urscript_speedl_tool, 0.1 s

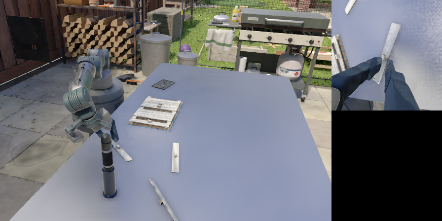R -199 630 931, 36 89 28, -70 46 -55, 14. Base. Camera 668, 2 45 89, 100 -4 0

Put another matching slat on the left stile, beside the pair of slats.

speedl(in_tool([-0.042, -0.047, -0.041, -0.19, -0.26, -0.56]), a=5)
rq_move(216)
set_base([0.000, 0.000, 0.00])
